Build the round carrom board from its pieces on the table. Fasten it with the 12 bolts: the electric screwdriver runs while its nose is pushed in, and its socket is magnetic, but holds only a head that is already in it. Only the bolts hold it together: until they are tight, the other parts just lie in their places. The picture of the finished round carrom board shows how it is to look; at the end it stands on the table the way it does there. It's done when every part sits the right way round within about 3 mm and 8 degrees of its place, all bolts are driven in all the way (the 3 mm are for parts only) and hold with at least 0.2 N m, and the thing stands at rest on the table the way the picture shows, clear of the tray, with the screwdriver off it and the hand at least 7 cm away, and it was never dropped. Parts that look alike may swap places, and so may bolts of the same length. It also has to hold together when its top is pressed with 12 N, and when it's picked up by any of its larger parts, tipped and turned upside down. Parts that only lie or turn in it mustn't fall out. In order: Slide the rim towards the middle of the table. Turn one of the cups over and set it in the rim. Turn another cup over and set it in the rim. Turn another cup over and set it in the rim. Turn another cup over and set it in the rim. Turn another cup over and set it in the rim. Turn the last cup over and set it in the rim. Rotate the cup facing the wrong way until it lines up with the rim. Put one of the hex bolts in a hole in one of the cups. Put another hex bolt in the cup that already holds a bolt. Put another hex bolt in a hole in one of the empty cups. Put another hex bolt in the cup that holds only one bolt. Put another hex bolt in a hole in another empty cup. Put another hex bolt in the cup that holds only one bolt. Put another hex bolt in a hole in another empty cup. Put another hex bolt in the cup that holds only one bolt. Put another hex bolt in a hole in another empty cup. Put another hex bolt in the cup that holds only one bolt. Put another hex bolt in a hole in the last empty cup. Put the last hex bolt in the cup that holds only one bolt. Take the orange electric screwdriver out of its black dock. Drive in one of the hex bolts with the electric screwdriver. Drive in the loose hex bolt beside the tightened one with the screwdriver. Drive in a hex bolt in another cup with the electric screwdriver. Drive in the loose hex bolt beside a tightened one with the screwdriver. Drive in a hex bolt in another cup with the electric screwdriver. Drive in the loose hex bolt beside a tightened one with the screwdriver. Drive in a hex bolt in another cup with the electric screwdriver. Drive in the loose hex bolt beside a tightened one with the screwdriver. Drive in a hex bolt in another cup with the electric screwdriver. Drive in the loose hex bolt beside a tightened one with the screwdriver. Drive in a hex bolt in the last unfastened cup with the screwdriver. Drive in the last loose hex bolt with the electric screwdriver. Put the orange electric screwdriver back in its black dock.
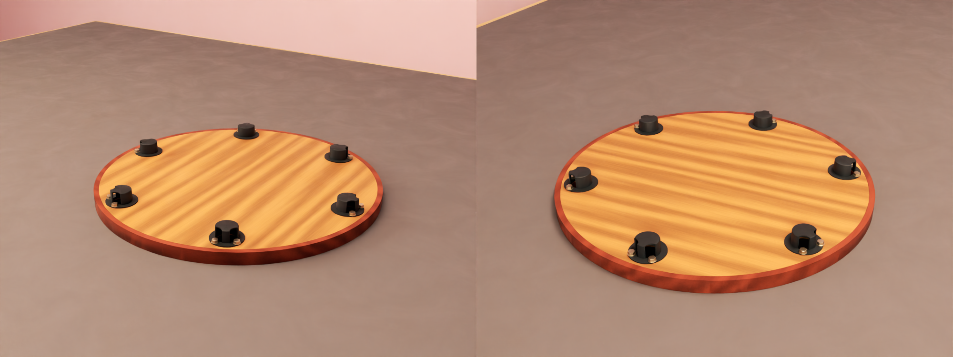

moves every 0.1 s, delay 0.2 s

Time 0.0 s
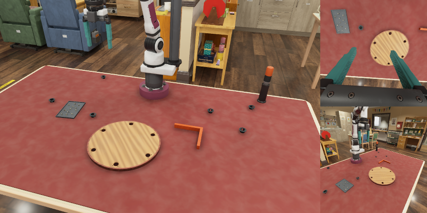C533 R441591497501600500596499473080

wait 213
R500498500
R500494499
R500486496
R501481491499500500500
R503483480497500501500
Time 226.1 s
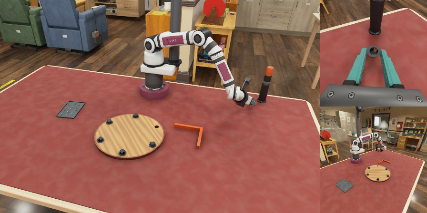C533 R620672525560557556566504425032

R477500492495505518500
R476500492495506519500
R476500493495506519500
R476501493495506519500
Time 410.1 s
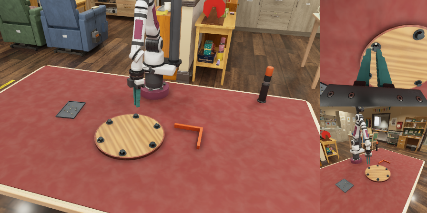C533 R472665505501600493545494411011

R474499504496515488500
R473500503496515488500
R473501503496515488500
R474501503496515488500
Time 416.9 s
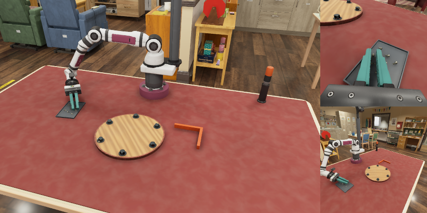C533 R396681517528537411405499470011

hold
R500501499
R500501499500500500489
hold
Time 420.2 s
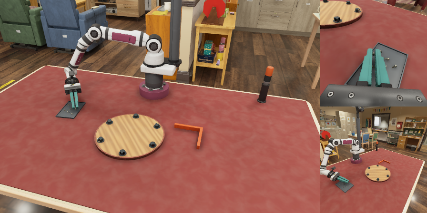C533 R397675514527540412404500470006

R533483466514500502500
R536491463515501502500
R539496462515501503500
R540497462515501503500
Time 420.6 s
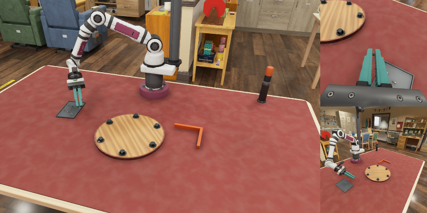C533 R409668501524557422404502472006

R540498463515501503500
R540499464515501503500
R543499465515501503500
R544499467515501503500
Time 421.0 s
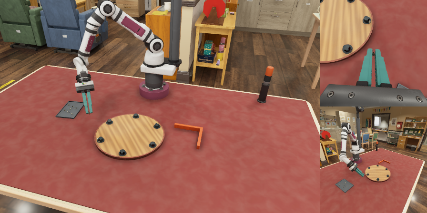C533 R425667486520574436403504475006

R545500469515502504500
R545501469515502504500
R546500470515502503500
R545499471514502503500
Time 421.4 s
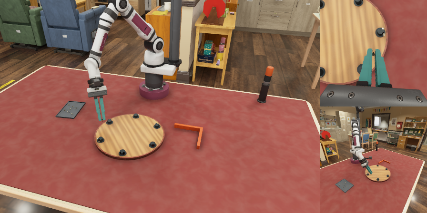C533 R443668472514588454403504478006

R545499472514502504500
R546499473514502504500
R547499475514502504500
R548500476514502504500
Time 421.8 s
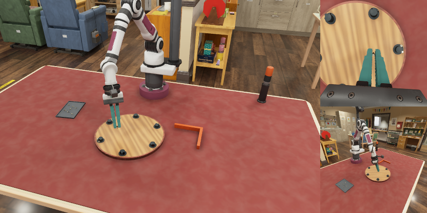C533 R459667462508595471402503481006

R550501479514502504500
R549502481514503504500
R547506482513503503500
R542512483512502503500
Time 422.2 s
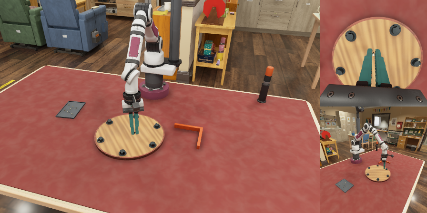C533 R479667452501600492401500484006

R532518488509501502500
R520520493505501501500
R509518497502501500500
R503513499
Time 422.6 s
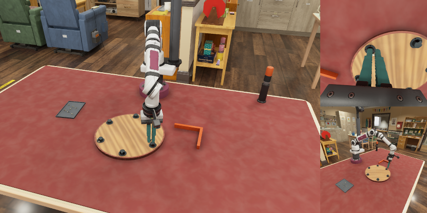C533 R495673446496600508401497487006

hold
hold
hold
hold
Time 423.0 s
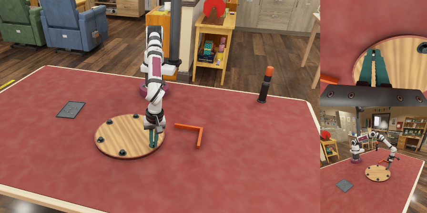C533 R496676446497600509401498487006

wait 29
R500501500
R500503499
R500504499
R500504500
R500503500
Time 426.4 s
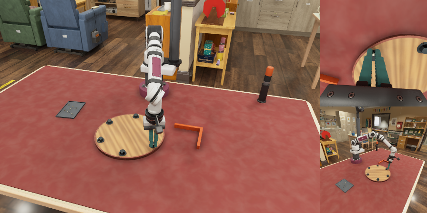C533 R496677445497600509401498487006

R500502500
R500502500
hold
R500501500
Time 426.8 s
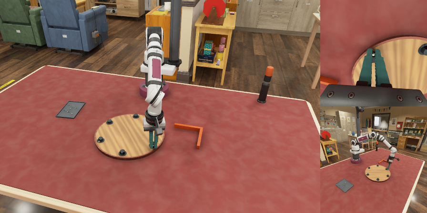C533 R496678445497600509401498487006

hold
hold
R499500501
hold
hold
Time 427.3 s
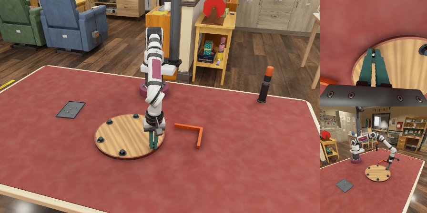C533 R495679445497600508401498487006

hold
hold
hold
R501501500
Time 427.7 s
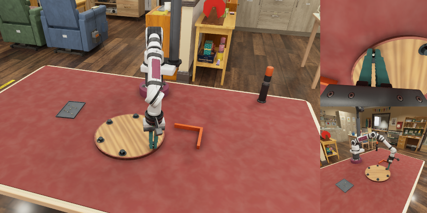C533 R495679446497600508401498487006

hold
hold
hold
hold
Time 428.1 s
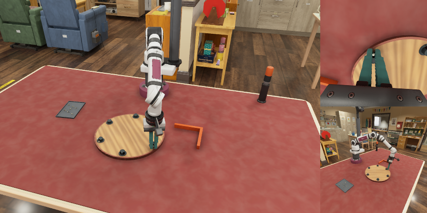C533 R496679446497600509401498487006

hold
hold
hold
hold
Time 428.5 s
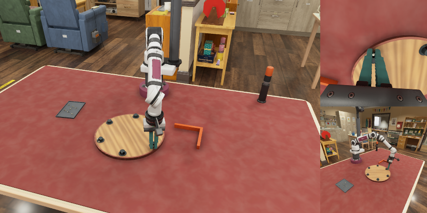C533 R496679446497600509401498487006

hold
hold
hold
hold
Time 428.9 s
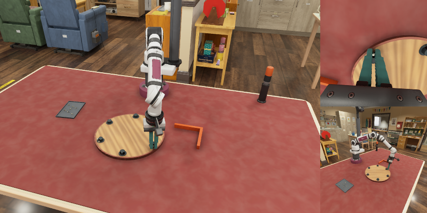C533 R496679446497600509401498487006

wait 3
R500501500
hold
hold
R501501500
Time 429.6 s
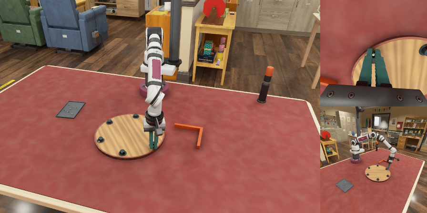C533 R496679446497600509401498487006

hold
R501501501
hold
R500502502
R500502501
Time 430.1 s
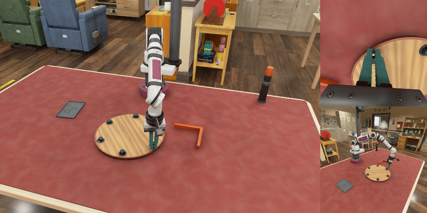C533 R496679446496600508401497487006

R500502500
hold
hold
R501501501
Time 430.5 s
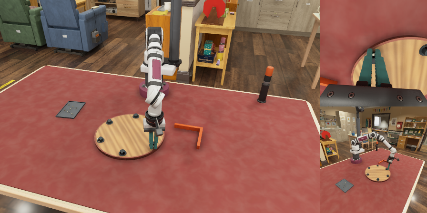C533 R495680445496600509401497487006

hold
hold
hold
hold
hold
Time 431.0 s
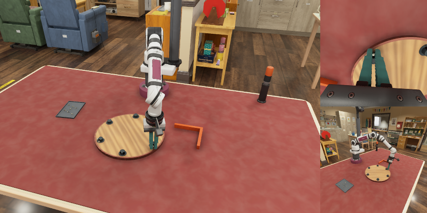C533 R495680446496600508401497487006

hold
R501501501500500500514
R501501501500500500506
hold
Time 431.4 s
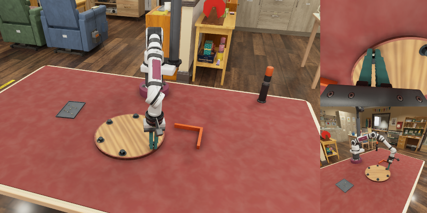C533 R495680446496600508401497487006

hold
hold
hold
hold
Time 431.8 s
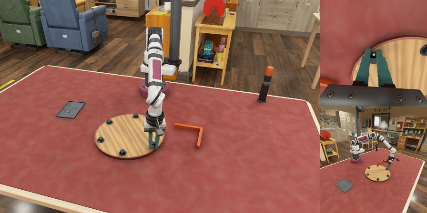C533 R496680446496600508401497487012

hold
hold
hold
hold
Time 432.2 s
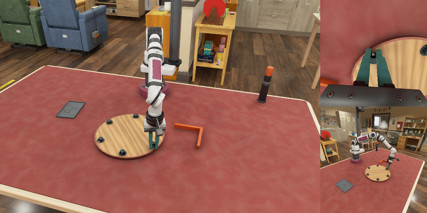C533 R496680446496600508401497487012

hold
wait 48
R500500500500500500503
R500498499
R500496499500500500496
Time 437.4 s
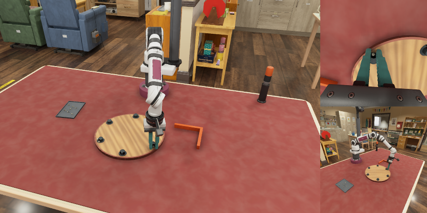C533 R496680446496600508401497487012

R499490499
R499483499
R496476499
R491472499498500500500
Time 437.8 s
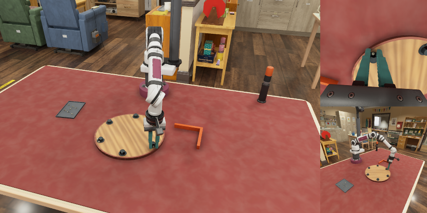C533 R496677445496600508401497487011

R480470500495501500500
R469471501493502500500
R460474503491502500500
R455479504489502500500
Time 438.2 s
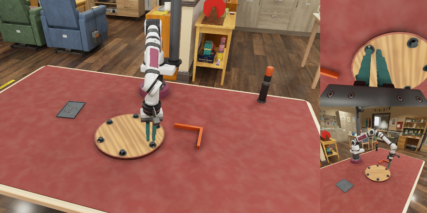C533 R490665445496600503401497488011

R452486506488502500500
R451493509488502500500
R451498512488502501500
R453499514489503501500
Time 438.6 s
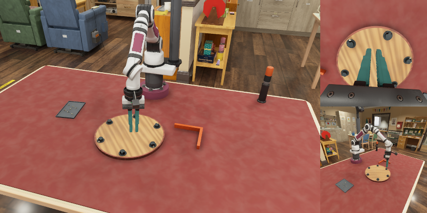C533 R471658448497599487400496492011

R455498516489503501500
R455498518488502501500
R456498520488502501500
R456499521488502500500
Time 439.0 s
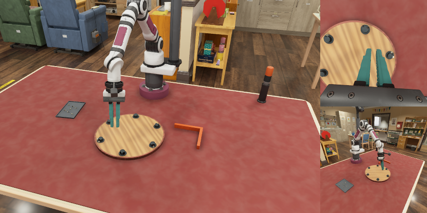C533 R452657454496595470400494496011

R457499523488503500500
R458500525488503501500
R459501526489502501500
R460501528489502501500
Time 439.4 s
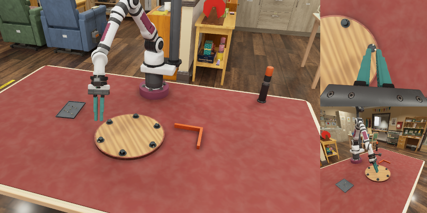C533 R435656463495588454400494500011

R461500529488502501500
R463498531488503501500
R464498532488503500500
R465499534488502500500
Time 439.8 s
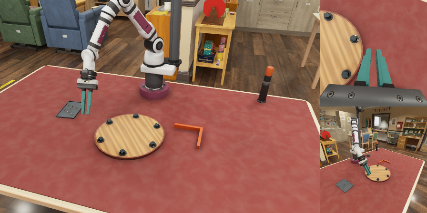C533 R419657476492579439400494505011

R466500535488502501500
R467500537488502501500
R469502538488502500500
R472505538488502500500
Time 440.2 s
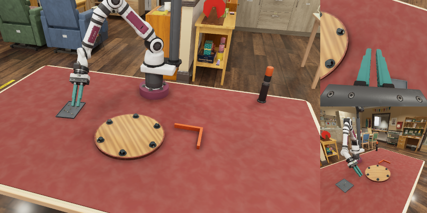C533 R405656490490567426401495509011

R473510538488503500500
R474517539488503500500
R475523541488503500500
R477528543488502501500
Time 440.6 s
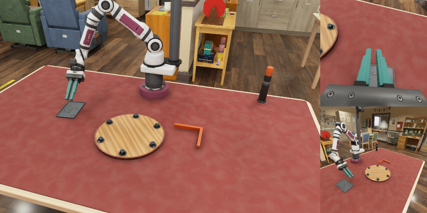C533 R393659507487552416401497513011

R481530540489502500500
R486530535491502500500
R491527526494502500500
R495522515496502500500
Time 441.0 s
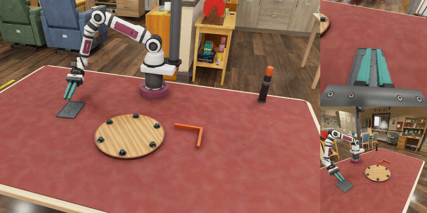C533 R385670524485537408401499516011

R498516507
R500511503
R500506501
hold
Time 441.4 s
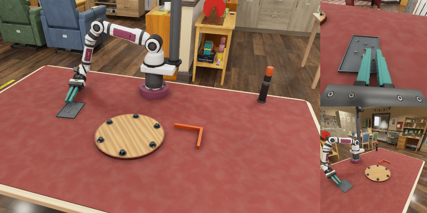C533 R383678530483532407402500518011

hold
hold
hold
hold
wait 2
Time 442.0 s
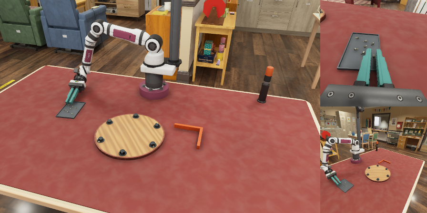C533 R383679530483532407402500518011

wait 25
R500501500
R500503500500502500500
R499504501500505500500
R499504501
R499503501500502500500
R499503500500501500500
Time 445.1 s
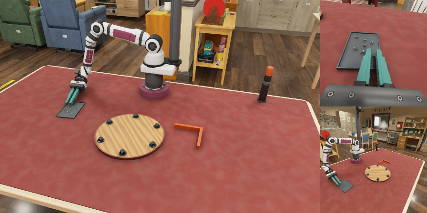C533 R383680530479532408402500522011

hold
R500502500
R500501500500500500490
hold
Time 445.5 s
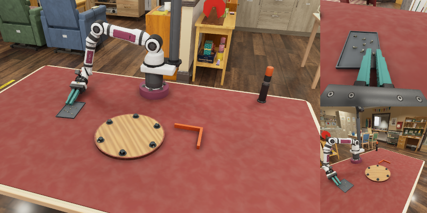C533 R383681530478532408403500523010

hold
hold
hold
hold
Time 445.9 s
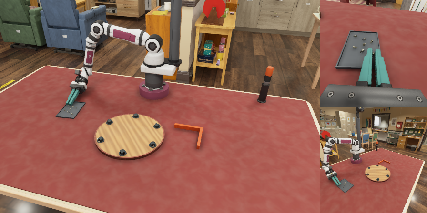C533 R383681530478532408403500523006

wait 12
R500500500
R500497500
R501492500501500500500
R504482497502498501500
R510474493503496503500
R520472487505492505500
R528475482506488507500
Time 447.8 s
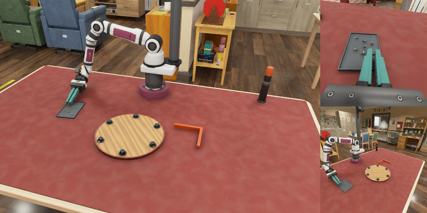C533 R384676529479534408402498522006

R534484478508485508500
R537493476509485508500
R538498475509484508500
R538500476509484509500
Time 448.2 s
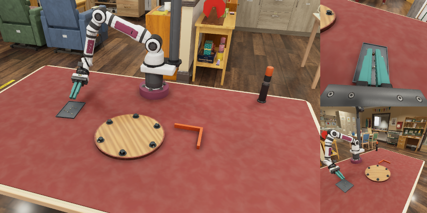C533 R395668522489542410401486506007

R537500476510484509500
R537499476510485509500
R538499475510485508500
R538500475510484508500
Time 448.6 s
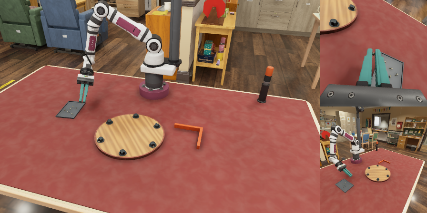C533 R408667513500553415404476485006

R538501476509484509500
R538501476509485509500
R538500476510485509500
R537499475510485509500
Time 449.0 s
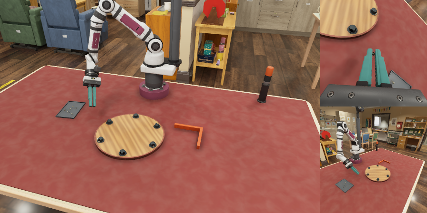C533 R425667501510567426415468459006

R537499475509485508500
R537499475509485508500
R537499475510484509500
R538499475510485509500
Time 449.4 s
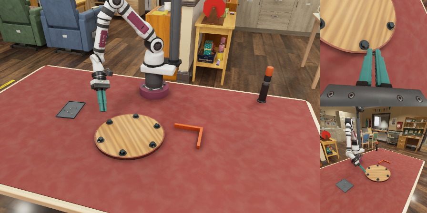C533 R440667491515578440429466438006

R538500475509485508500
R538500475509485508500
R538500476509485508500
R538498476509485509500
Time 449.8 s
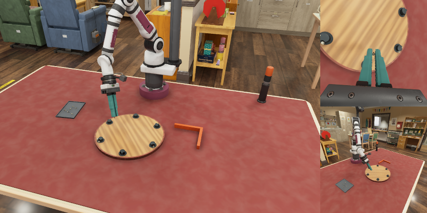C533 R455667480516588456449469420006

R538498476509485509500
R539499476510485508500
R539501477510485508500
R538502476510485509500
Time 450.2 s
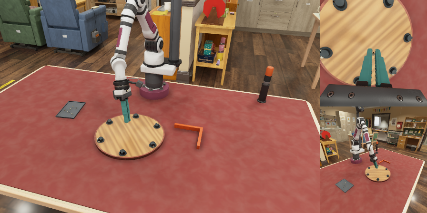C533 R470667470511595472471476407006

R538502476509486509500
R537501476509486508500
R536503476509486508500
R534507477509487508500
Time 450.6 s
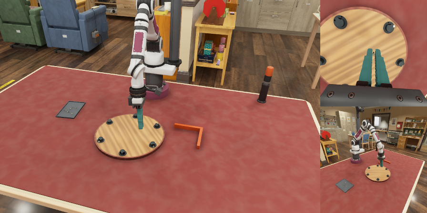C533 R486667460503599488493488401006

R527515482506489506500
R518521488504492503500
R509520494502496501500
R504515497
